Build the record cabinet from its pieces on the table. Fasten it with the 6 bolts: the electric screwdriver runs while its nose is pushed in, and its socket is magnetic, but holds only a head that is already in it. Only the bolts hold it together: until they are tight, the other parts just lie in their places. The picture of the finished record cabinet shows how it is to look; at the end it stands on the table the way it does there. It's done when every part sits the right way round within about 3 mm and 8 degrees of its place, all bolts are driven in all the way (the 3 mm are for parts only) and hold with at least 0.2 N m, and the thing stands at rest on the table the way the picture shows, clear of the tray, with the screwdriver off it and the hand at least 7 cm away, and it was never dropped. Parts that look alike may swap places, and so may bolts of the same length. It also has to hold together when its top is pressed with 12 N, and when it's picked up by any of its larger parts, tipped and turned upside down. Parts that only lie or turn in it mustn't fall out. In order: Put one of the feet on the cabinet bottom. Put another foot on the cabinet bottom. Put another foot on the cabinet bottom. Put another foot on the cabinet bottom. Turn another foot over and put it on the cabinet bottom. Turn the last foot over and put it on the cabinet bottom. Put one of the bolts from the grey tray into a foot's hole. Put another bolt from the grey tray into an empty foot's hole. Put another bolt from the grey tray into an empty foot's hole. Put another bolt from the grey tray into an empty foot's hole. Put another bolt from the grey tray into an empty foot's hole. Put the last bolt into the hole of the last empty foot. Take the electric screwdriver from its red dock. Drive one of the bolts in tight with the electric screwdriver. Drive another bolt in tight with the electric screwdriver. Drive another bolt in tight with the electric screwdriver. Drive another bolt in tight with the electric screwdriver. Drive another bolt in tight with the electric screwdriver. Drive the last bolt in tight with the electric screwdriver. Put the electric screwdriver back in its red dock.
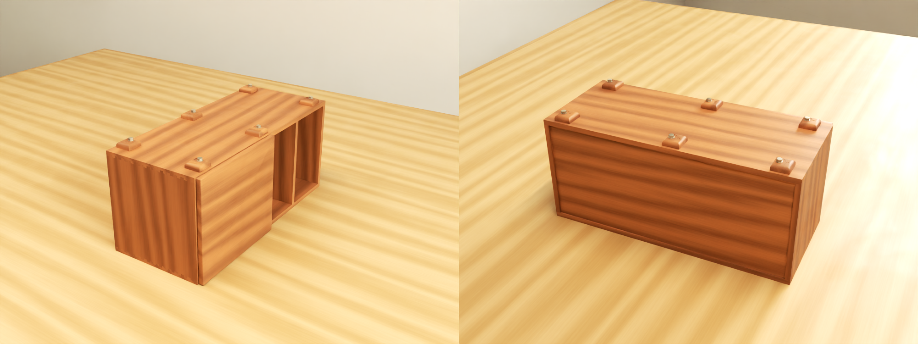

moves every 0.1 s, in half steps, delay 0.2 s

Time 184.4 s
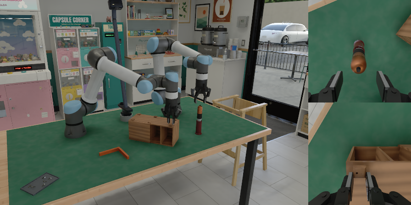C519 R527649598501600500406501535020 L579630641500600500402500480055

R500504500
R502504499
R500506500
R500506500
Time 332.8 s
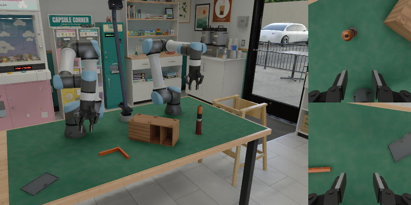C519 R410636536491598483420483442044 L568609652500600499402500480040

R429528428507476501500
R433532430505478502500
R434540429507478501500
R436546433506478499500
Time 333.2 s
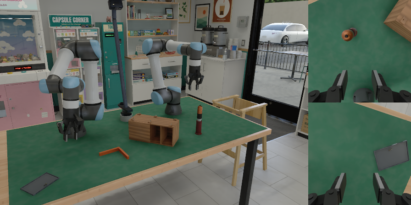C519 R395641521494599488432487428044 L568609652500600499402500480040

R437556434506476499500
R442562439506476499500
R445568444506476499500
R451570450503478498500
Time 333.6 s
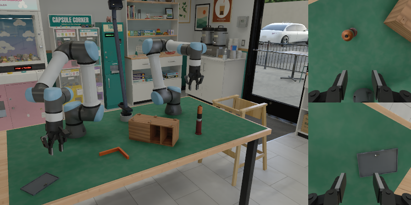C519 R381651506496600493446492417044 L568609652500600499402500480040

R456574456503478498500
R467574466503480498500
R479570475503482498500
R487560485502486499500
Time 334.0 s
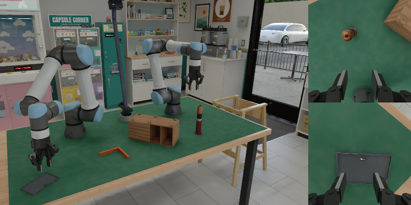C519 R371667496499600497460497408044 L568609652500600499402499480040

R493548492502490499500
R499534498500494500500
R500522500
hold
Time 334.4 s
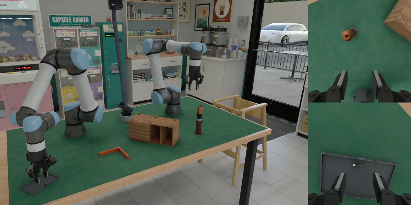C519 R368679493500600500469500405044 L568609652500600500402500480040

R500502500500500500500
hold
hold
hold
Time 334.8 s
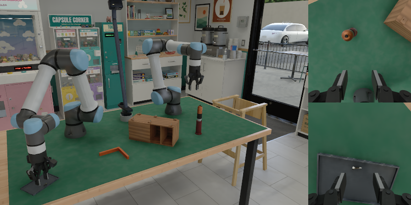C519 R368681493500600500470500405044 L568609652500600500402500480040

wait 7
R500500500500500500480
R503502501500502500500
R503504501500504500500
R504506502500506500500
R504508502500506500500
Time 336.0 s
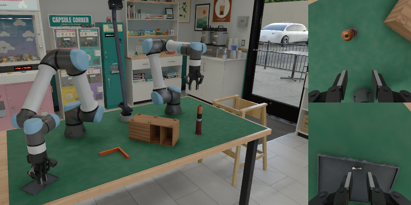C519 R368681493500600500469500405025 L568609652500600500402500480040

R506508503500506500500
R506506503500506500500
R504506502500504500500
R500508500
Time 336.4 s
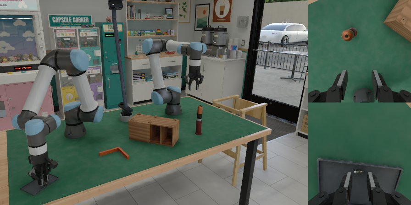C519 R369682494500600500465500406024 L568609652500600500402500480040

R500508500
R500506500
R500506500
R500506500
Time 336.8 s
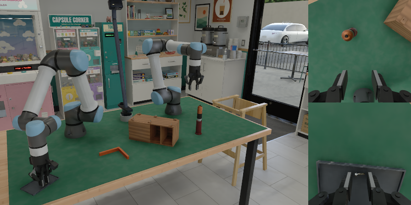C519 R370684494500600500463500407024 L568609652500600500402500480040

R500504500
R500504500
R500504500
R500500500
hold
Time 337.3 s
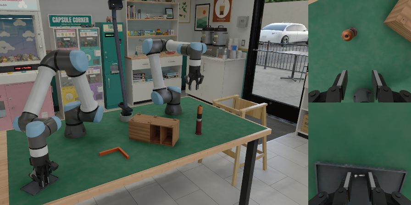C519 R370685494500600500464500407025 L568609652500600500402500480040

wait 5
R500500500500500500496
hold
R500500500500500500495
hold
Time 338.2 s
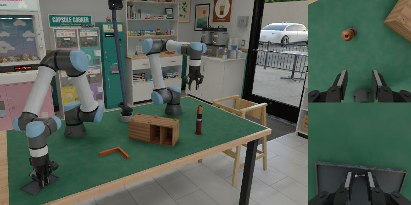C519 R370685494500600500464500407020 L568609652500600500402500480040

R500500500500500500495
hold
R500502500500500500493
R500500500500500500504
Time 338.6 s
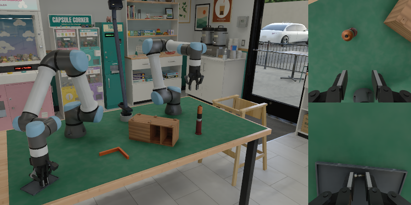C519 R370685494500600500463500407017 L568609652500600500402500480040

R500496500
R500484500
R498480501500504500500
R494488501500510500500
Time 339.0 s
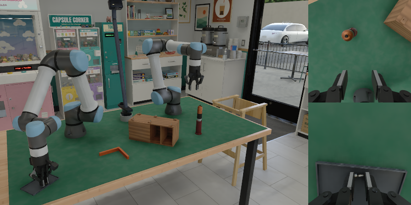C519 R370684494500600500463500407016 L568609652500600500402500480040

R489498504500520500500
R486500508500532500500
R483498510500540500500
R480498509500542500500
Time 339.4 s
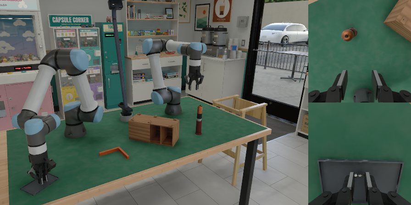C519 R368682495500600500453500412016 L568609652500600500402500480040

R482500508500538500500
R488500507501528502500
R493502504501516502500
R496508500
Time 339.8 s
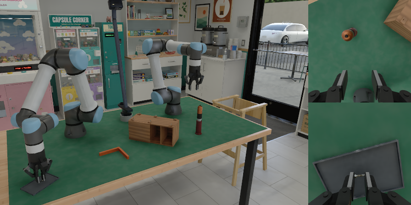C519 R364682497500600499430500429016 L568609652500600500402500480040

R498514501
R500512500
R500508500
R500506500
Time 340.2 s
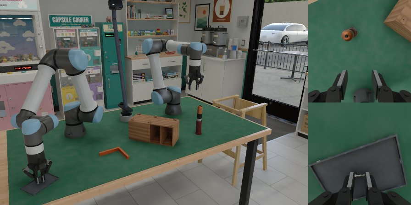C519 R363684497499600500426499432016 L568609652500600500402500480040

hold
hold
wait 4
R500500500500500500515
R500500500500500500508
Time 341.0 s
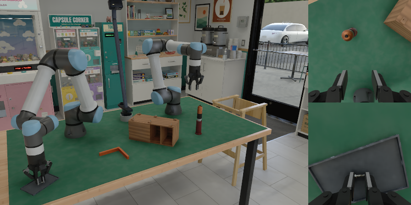C519 R363685497499600500427499432016 L568609652500600500402500480040

hold
hold
hold
R500492500
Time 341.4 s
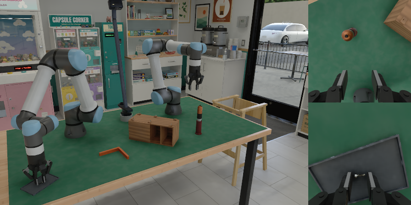C519 R363685497499600500427499432025 L568609652500600500402500480040

R500480500
R502480499496490505500
R500488500492476509500
R500496500488462516500
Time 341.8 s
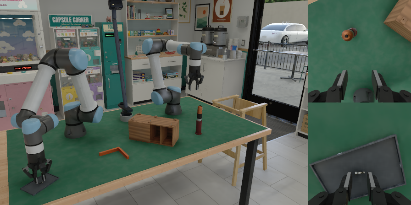C519 R363682497499600499427499432024 L568609652500600500402500480040

R500496500486452524512
R503496501486450528500
R503496501487448530500
R503496501490448531500
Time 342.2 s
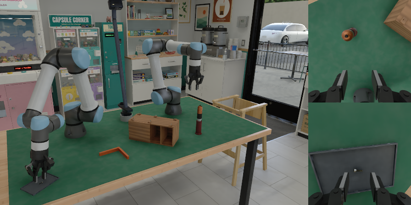C519 R363681497487598488452484414037 L568609652500600500402500480040

R503496501492448534500
R503496501494450538500
R504498502497452539500
R504498502499454539500
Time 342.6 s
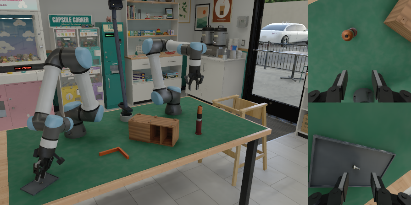C519 R364679497472592474493471405036 L568609652500600500402500480040

R504498502500456541500
R504498500501458543500
R504498500503458542500
R503500501505464541500
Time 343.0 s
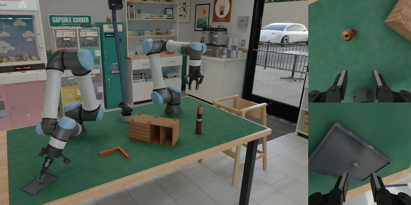C519 R365679497457582461534475409036 L568609652500600500402500480040

R503500501506470538500
R503502501504476532500
R500502500503482526500
R500508500501488518500
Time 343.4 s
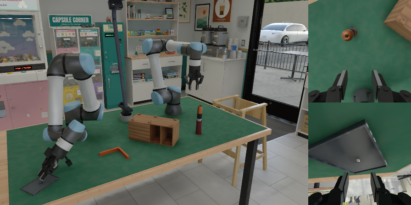C519 R366678498447569452561492421036 L568609652500600500402500480040

R500514500500494509500
R500514500
hold
hold
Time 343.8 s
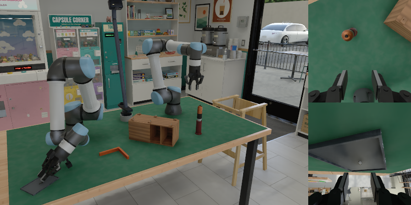C519 R366680498443564448568500426036 L568609652500600500402500480040

hold
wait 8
R500500500500500500476
R499502498
R499506498500496500500
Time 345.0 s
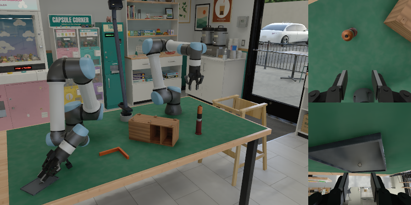C519 R366680498443564448567500426036 L568609652500600500402500480040

R499508498500492500500
R497510499500492500500
R497508499
R498506501
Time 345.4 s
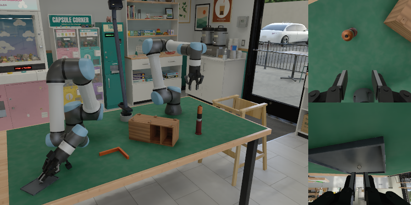C519 R366682497445564446570500429012 L568609652500600500402500480040

R500504500
R500504500
R500504500
R500506500
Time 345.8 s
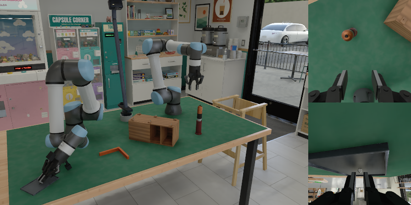C519 R365683497446564446571500429012 L568609652500600500402500480040

R500506500
R500504500
R500504500
R500506500
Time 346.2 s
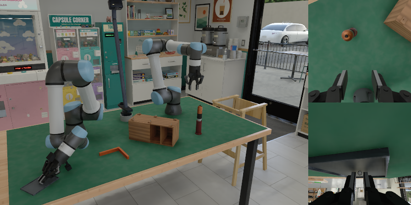C519 R365684497446564446571500429012 L568609652500600500402500480040

R500500500
hold
hold
hold
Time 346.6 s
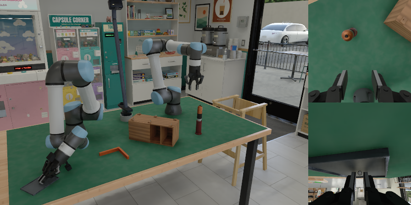C519 R365684497446564446571500429012 L568609652500600500402500480040

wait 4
R500500500500500500497
R500500500500500500507
R500500500500500500504
hold
R500500500500500500490
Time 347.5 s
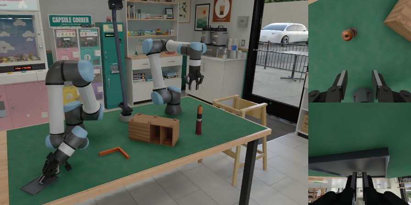C519 R365684497446564446571500429010 L568609652500600500402500480040

R500500500500500500497
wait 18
R500498500 L502502499
R498486501 L506510494
R501468502502498499500 L511522487500500500515
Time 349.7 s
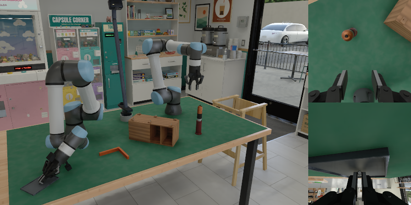C519 R365684497446564446571500429006 L568609652500600500402500480040

R508448502507496501500 L519538480
R517432506512494505500 L526550474
R536422512519492505500 L529558470
R557422519524490505500 L528556468
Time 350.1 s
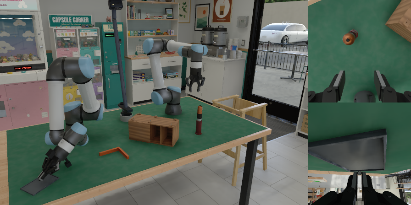C519 R366678498446565446572502431006 L570614649500600500402500480057

R571424524525488507500 L526548474
R579432529526488506500 L522540478
R585444532525488504500 L514526485
R589448535525488504500 L508518491
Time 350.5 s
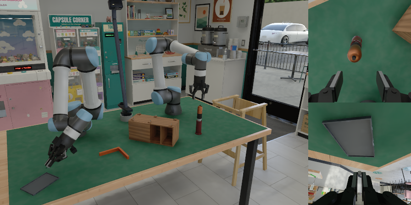C519 R377661501447570452576516438006 L577625643499600500402499480055

R590456536525488504500 L504508495
R593462539527488503500
R595472542527486503500 L500500500
R594478543524486502500
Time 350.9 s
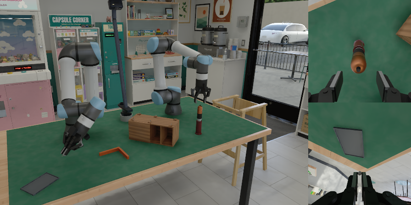C519 R396650509447575461581529449006 L579630641500600500402500480055

R593484546526486501500
R595486550526486501500
R596492551526486501500
R596494551526486501500
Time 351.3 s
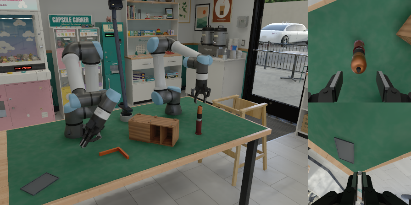C519 R416645518449580469584540464006 L579630641500600500402500480055

R593498551525486500500
R594500552525486500500
R596502556527486499500
R594502557527486499500
